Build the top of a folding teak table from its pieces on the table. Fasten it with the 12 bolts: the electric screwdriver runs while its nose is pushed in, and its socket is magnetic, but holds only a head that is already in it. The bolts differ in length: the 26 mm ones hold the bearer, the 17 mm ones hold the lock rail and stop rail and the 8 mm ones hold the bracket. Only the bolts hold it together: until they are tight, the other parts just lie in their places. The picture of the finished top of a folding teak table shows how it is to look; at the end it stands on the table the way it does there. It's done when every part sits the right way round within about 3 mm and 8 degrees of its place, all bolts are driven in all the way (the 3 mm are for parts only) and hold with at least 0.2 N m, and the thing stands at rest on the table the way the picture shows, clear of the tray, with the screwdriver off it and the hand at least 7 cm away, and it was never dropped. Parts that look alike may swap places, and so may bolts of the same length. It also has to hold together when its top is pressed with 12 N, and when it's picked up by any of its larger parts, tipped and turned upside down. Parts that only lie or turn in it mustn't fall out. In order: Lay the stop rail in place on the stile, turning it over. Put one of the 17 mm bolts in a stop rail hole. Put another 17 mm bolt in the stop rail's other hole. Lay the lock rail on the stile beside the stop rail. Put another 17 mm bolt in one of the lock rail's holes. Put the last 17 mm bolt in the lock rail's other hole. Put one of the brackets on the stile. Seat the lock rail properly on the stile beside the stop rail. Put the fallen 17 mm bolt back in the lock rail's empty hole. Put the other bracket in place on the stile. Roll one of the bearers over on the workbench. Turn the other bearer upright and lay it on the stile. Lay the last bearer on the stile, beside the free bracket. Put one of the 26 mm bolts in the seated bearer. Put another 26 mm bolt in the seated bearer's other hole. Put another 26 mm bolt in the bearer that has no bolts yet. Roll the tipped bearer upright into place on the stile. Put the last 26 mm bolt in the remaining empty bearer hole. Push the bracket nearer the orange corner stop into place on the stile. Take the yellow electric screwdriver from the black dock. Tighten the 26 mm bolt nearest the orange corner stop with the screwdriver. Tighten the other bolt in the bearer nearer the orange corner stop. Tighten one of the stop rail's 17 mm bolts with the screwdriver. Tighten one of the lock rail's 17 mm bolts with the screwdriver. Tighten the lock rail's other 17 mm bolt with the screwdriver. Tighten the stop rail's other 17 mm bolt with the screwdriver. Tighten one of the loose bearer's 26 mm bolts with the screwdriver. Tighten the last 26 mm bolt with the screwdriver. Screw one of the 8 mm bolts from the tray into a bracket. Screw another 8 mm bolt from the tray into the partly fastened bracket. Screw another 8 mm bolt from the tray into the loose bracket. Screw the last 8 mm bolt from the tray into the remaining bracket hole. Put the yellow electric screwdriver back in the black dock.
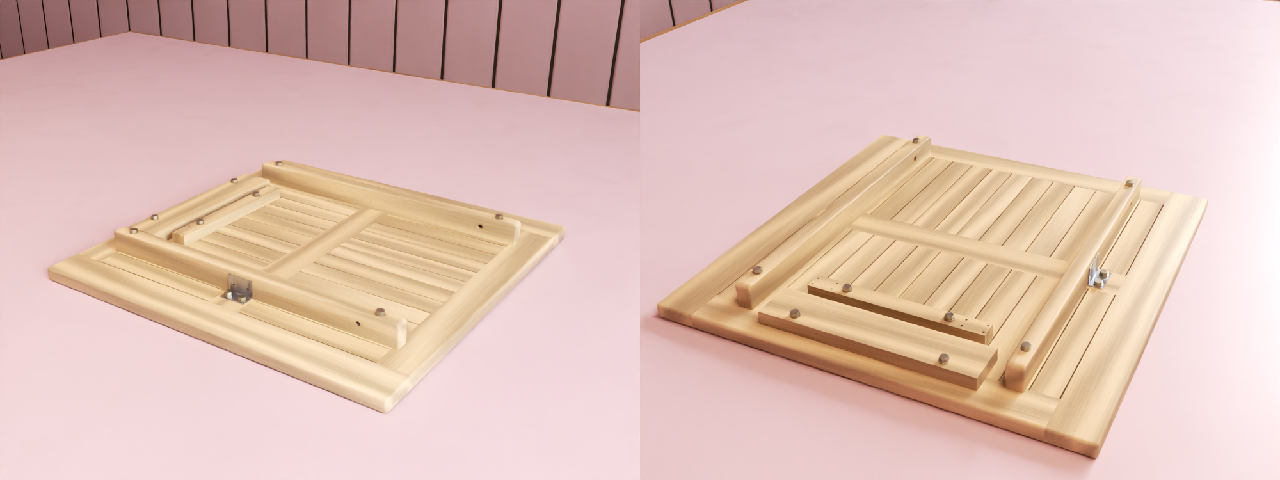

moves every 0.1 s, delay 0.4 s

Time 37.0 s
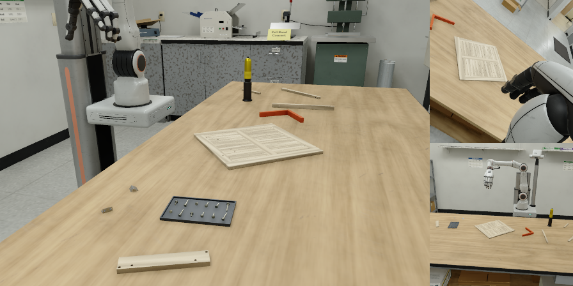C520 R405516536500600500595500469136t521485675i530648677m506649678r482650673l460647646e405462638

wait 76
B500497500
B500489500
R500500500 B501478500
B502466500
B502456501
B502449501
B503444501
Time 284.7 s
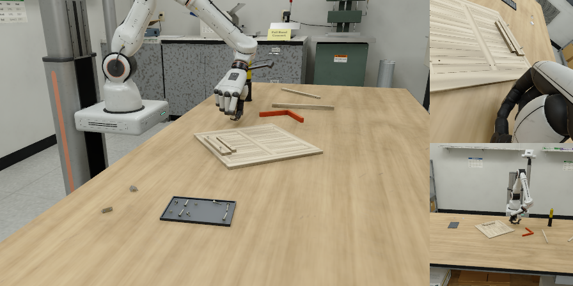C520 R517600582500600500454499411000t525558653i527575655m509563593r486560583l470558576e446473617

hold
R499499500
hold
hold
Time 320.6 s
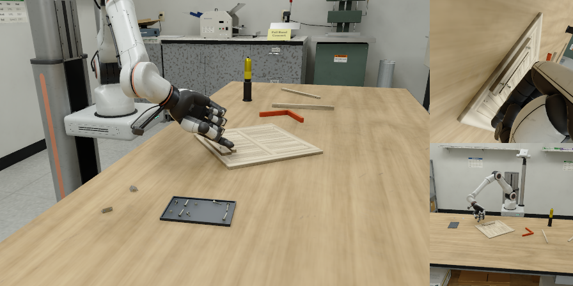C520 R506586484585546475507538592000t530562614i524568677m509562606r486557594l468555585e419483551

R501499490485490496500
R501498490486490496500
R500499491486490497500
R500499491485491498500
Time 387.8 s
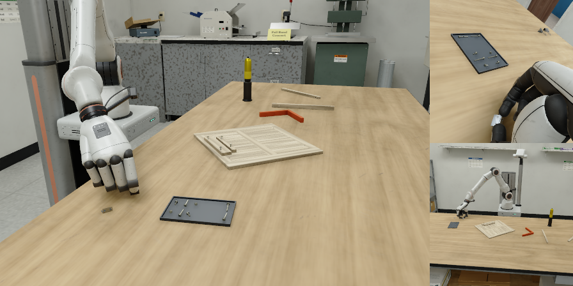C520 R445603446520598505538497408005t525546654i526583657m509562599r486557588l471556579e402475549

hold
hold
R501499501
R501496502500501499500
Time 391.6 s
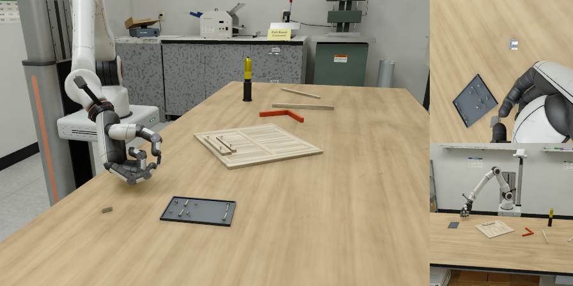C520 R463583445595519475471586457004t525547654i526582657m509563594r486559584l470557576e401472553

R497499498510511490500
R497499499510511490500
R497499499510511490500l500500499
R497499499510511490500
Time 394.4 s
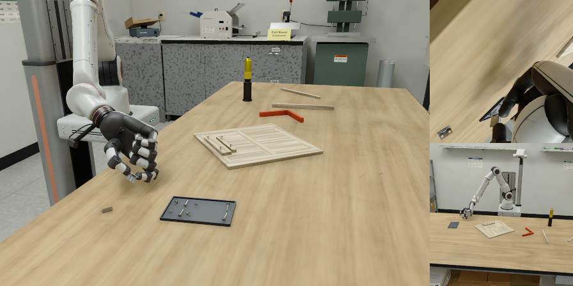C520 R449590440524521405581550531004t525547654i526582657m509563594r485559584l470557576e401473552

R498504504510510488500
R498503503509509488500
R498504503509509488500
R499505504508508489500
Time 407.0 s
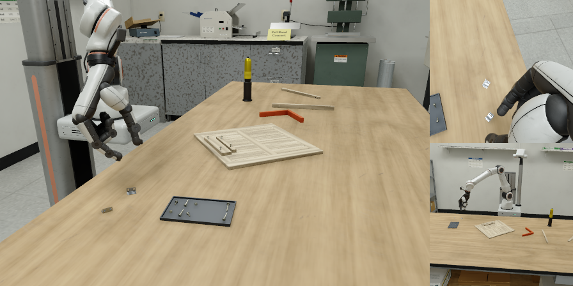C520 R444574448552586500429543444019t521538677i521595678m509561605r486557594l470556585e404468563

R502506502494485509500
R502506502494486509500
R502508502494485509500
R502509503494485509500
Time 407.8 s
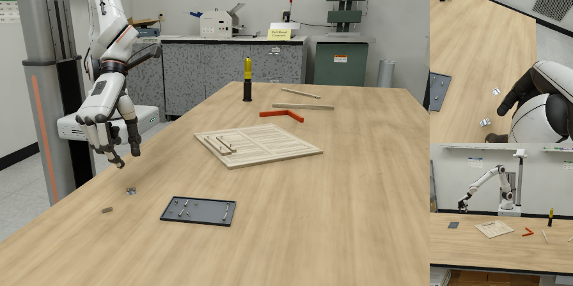C520 R444581449525597501456513411019t521538677i521595678m509561605r486557594l470556585e405467565

R501513502495488508500
R501511501496490507500
R500508502497492505500
R501504502498495503500
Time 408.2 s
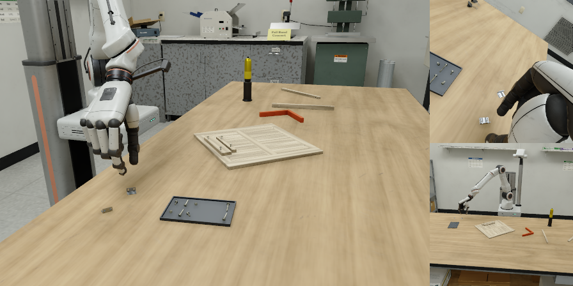C520 R444586449511599497477500403019t521538677i521595678m509561605r486557594l470556585e406467565

R500501501499498501500
R500500501
hold
hold
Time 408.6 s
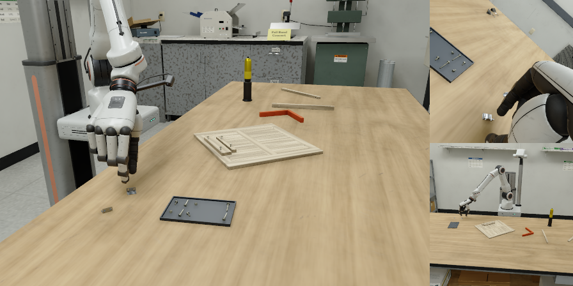C520 R444591449500600492494492401019t521538677i521595678m509561605r486557594l470556585e407468564

hold
hold
hold
hold
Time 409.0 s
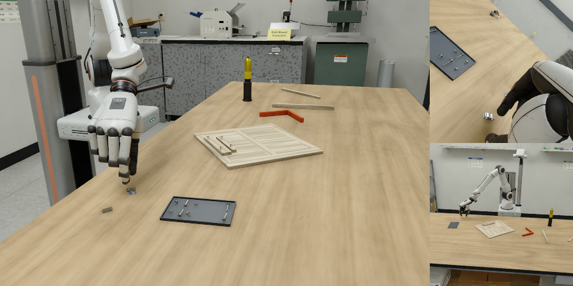C520 R444592450500600491495491400019t521538677i521595678m509561605r486557594l470556585e407468564

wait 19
R500498500
R500493499500499500500
R500487498
R500477496500498500500
R501469494501496500500
R503464490502494500500
R504467486503493500500
R506479482503491500500
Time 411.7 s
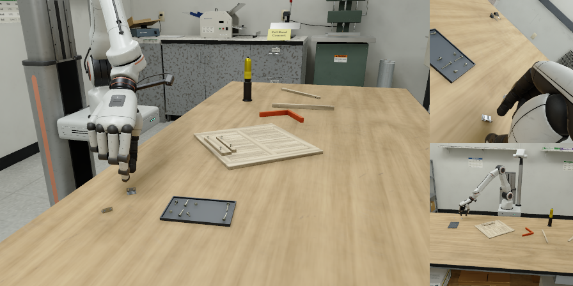C520 R444589449500600491496491400019t521538677i521595678m509561605r486557594l470556585e407468565

R506496480503490500500
R505516482503491500500
R504530485502492500500
R502536489501494500500
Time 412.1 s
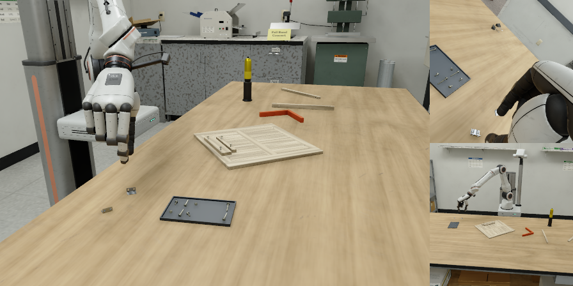C520 R445575445500600494504494400019t521538677i521595678m509561605r486557594l470556585e405467567

R501534493500496500500
R501527496
R500520499499499500500
R500511501
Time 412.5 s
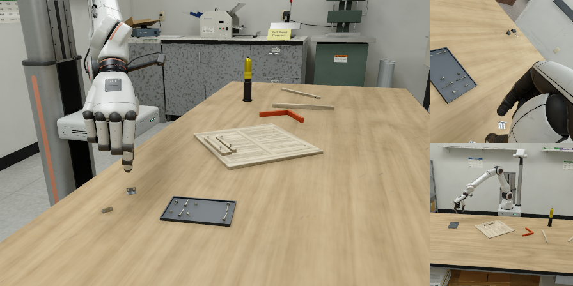C520 R447580437500600499518499402019t521538677i521595678m509561605r486557594l470556585e407471557

R500505501
hold
R499500501
hold
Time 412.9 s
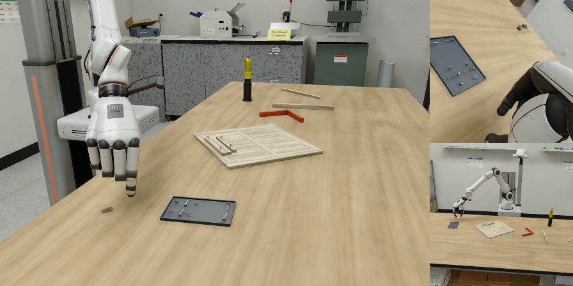C520 R448592434499600500522500402019t521538677i521595678m509561605r486557594l470556585e409475550

hold
hold
hold
R500500501
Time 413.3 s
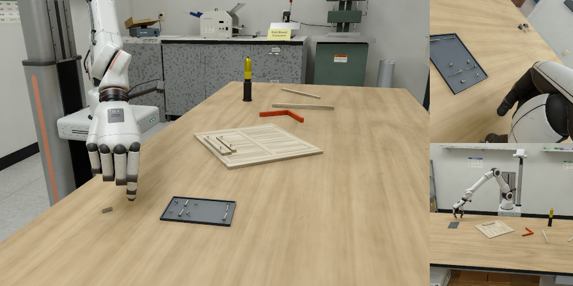C520 R448594434500600499522499402019t521538677i521595678m509561605r486557594l470556585e409475549

R500503502
R499504503
R498502505
R498500506
R498500506
R498500506
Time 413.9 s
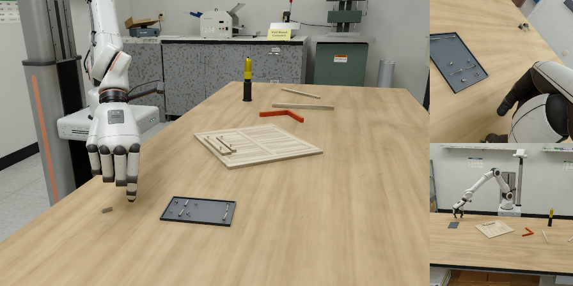C520 R448595434499600499522499402019t521538677i521595678m509561605r486557594l470556585e409475549

R498500506
R498501506
R498501506
R498501506
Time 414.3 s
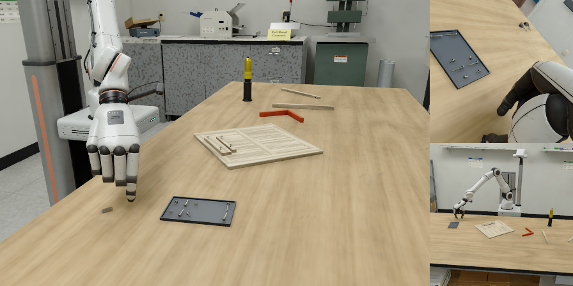C520 R447596436500600499522499402019t521538677i521595678m509561605r486557594l470556585e409475550

R499502506
R499503505
R499503503
R500499501
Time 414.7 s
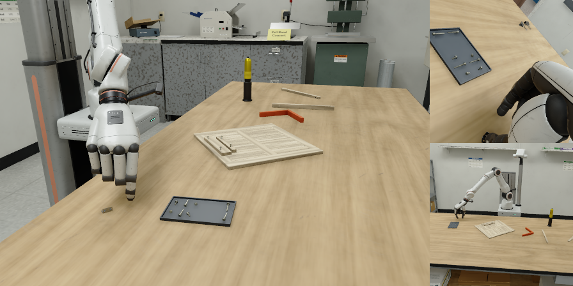C520 R446596439500600499522499402019t521538677i521595678m509561605r486557594l470556585e408474552

Rt500499500
hold
hold
hold
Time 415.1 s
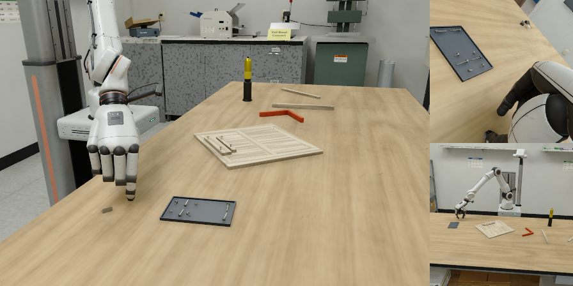C520 R446597440500600499522499402018t521539677i521595678m509561605r486557594l470556585e408473552

hold
hold
hold
hold
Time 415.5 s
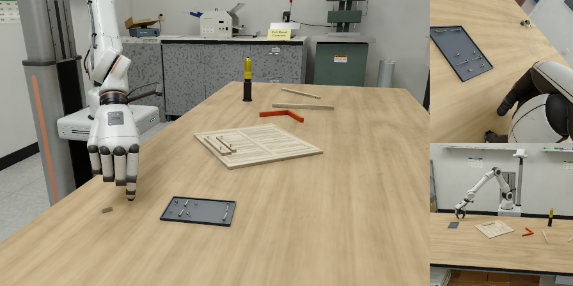C520 R446597440500600499522499402019t521538677i521595678m509561605r486557594l470556585e408473552

hold
R499498502
R498497504
R497494505499500500500
R496492507498500499500
R494491508496500499500
R491490509494500498500
R492493508495500498500
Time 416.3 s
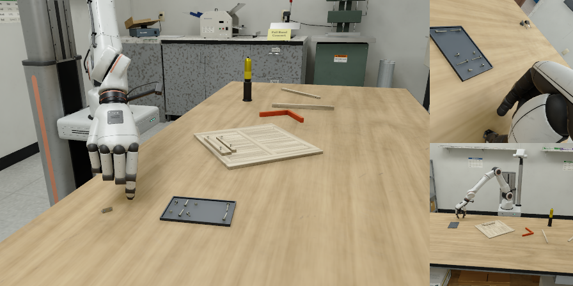C520 R446596441500600499522499402019t521538677i521595678m509561605r486557594l470556585e408473553

hold
hold
hold
R500499501
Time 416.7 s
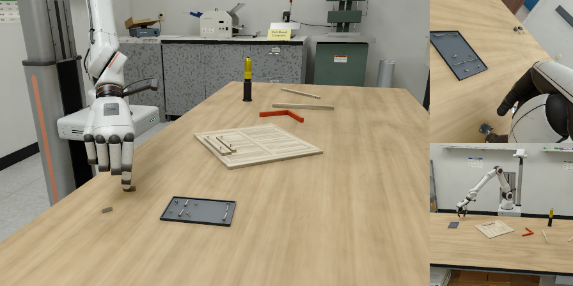C520 R443592444502600492522492403019t521538677i521595678m509561605r486557594l470556585e405470558

hold
hold
hold
hold
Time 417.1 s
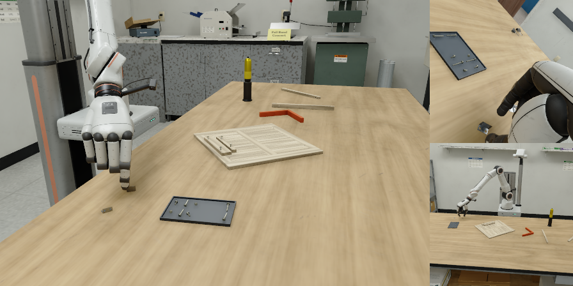C520 R442592444502600491522491403019t521538677i521595678m509561605r486557594l470556585e405469560

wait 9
Rt500503500i500499500
R501499501t500508500i500493500
R502499501t500511500i501489500
R502499501t500504499i500496499m500500499r500500499l500500499
R502500501t501508498i501493498m500500496r500500496l500500496
Rt501510497i501491497m500499495l501500496
R502499501m500500495r500500496l501501496
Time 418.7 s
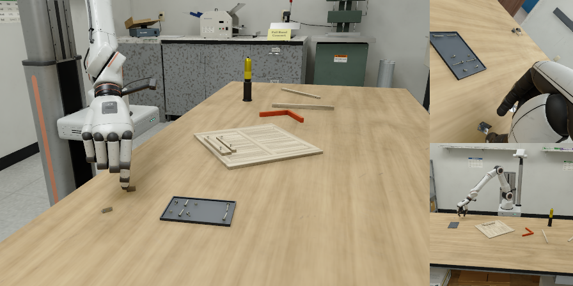C520 R442592444502600491522491403018t521539677i521595678m509561605r486557594l470556585e405469560

R502499501i501495499m500500495r500500496l501501496
R502499501m500500495r500500496
R502499501499501500500m500500496r500501496l501501497
R502499501t500501500m500500496r500501496l500501497
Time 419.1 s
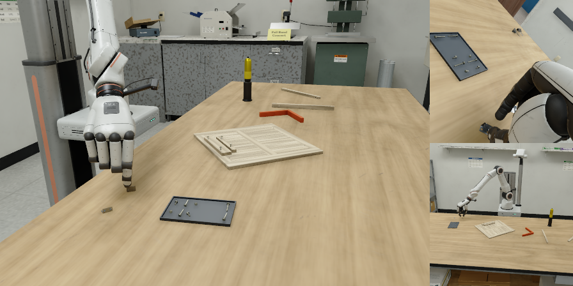C520 R443592444502600491522491403000t522551675i523583676m509561602r486557591l470556582e405469560

R502499501m500500496r500501496l500501497
R502499501t500501500i500499500m500500496r499501496l500501497
Rt500501500m500501496r499501497l500501497
Rr499502498
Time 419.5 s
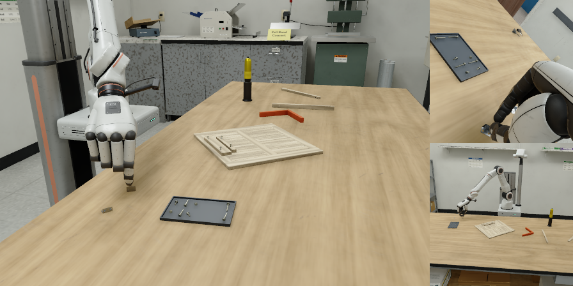C520 R444592444502600491522491403000t522557674i524578675m509561597r486557587l470557578e405469560

Rt500502500i500499500m500502498r500502498l500501498
Rl500501499
Rm500501499r500502499
Rt499492502i498506502m499498511r500498510l501497509
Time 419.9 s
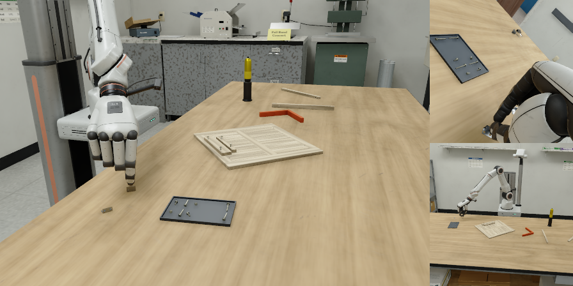C520 R445592444502600491521490403000t522557674i524577675m510562591r486558581l470558574e406469560

hold
Rt499492502i499506502
Rm500500503r500500503
Rm500500503r500500503l500500502
Rm500500503l500500503
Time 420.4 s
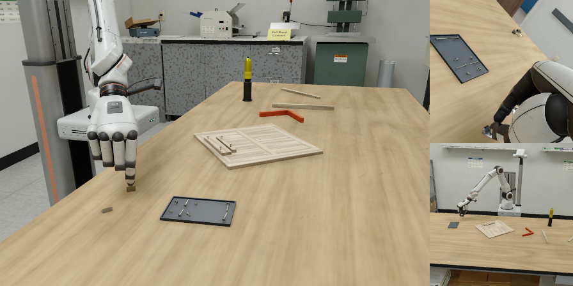C520 R445592444502600491521490403000t522555675i523580677m509562595r486559585l469557577e406469560

Rm500500503r500500503
Rm500500503r500499502l500499502
hold
R500500501
R500503501l501500500
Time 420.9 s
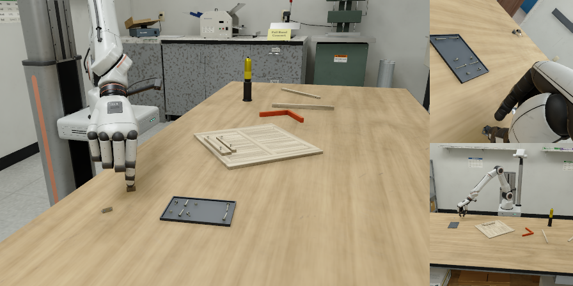C520 R445592444502600491521490403002t521549676i523584678m509561602r486558592l470556583e406469560

R500507501
R500508500
R500506500
R500503501
hold
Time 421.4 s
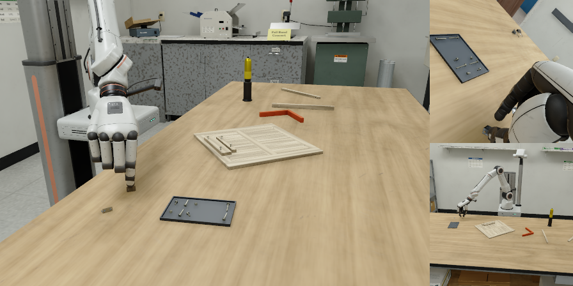C520 R445593444502600491521490403002t521549676i523584678m509561605r486557594l470555585e406470560

hold
hold
hold
hold
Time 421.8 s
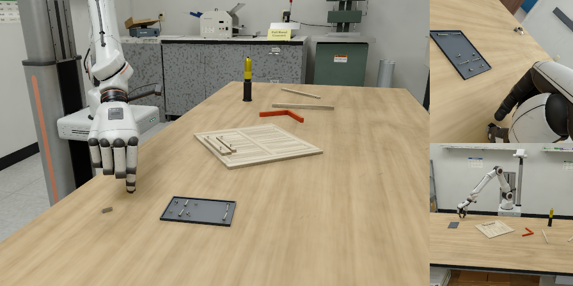C520 R445596444502600491521491403002t521549676i523584678m509561605r486557594l470556584e406470558

R500500500
R500501500
R499502501
R499502501
R500499501
hold
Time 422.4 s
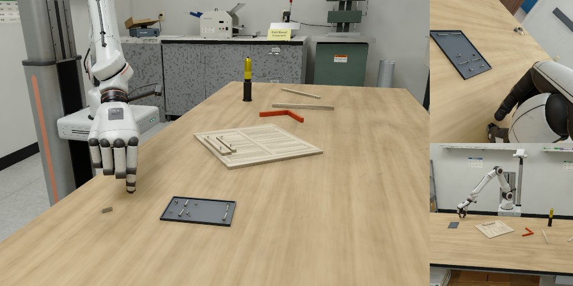C520 R445596444502600491521490403002t521549676i523584678m509561605r486557594l470556584e406470558

hold
hold
hold
hold
hold
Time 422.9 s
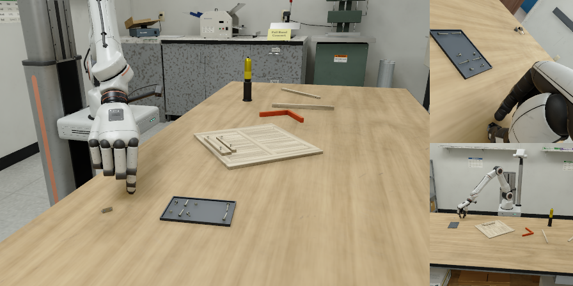C520 R445597444502600491521490403002t521549676i523584678m509561605r486557594l470556584e407471558

hold
R499499500
Rt500504500i500496500
hold
Rt500504500i500496500
Rt500504500i500496500
Rt500504500i500496500
Rt500504500i501495500
Rt500504500i501495500
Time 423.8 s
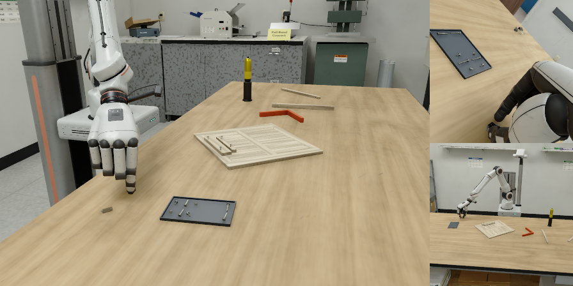C520 R445597444502600491521490403000t521552676i523581678m509561605r486557594l470556584e407471557

Rt500501499i500498499
Rt501505498i501495498m500500497r500501497l500500498
Rt501507497i501494497m500499495r500500496l501500496
Rr500500496
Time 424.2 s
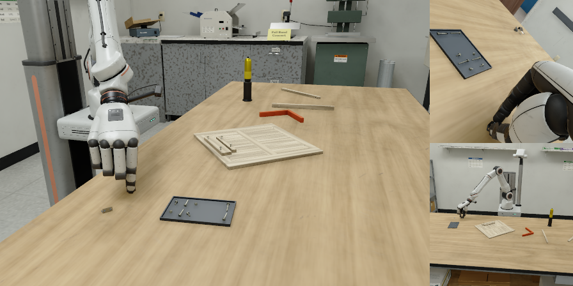C520 R445597444502600491521490403000t521556677i523577678m509561605r486557594l470556584e407471557

Rm500500495r500500496l501501496
Rm500500495r500500496l501501496
Rr500500496
Rm500500496r500501496l500500497
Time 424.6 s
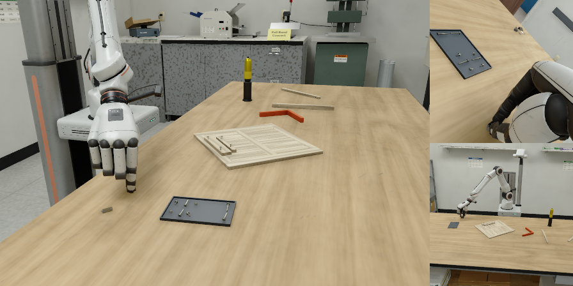C520 R445597444502600491521490403000t522557676i523575678m509561604r486557592l470556583e407471557

Rm500500496r500501496l500500497
Rm500500496r499501496l500501497
Rm500501496r499501496l500501497
R500498501i501494498
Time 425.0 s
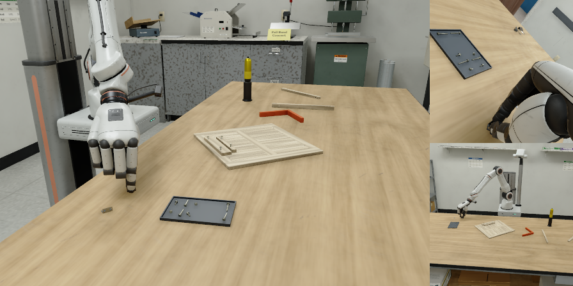C520 R445597444502600491521490403000t522558676i524575678m509561597r486557587l471557578e407471557

R500496501m500502498r500502498l500501498
R500492501m500502498l500502499
R500487501r500502499
R499483501r499502499l500501500
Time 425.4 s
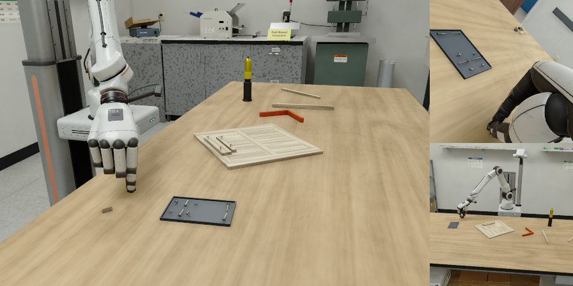C520 R445597444502600491521490403000t522558676i524575678m509561592r486558582l470557574e407471557

R499481501
R500485501
hold
hold
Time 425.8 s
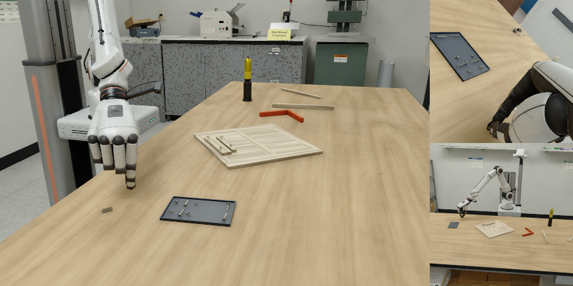C520 R445594444502600490521490403000t522558676i524575678m509564590r486560580l469559572e406470559

hold
hold
hold
hold
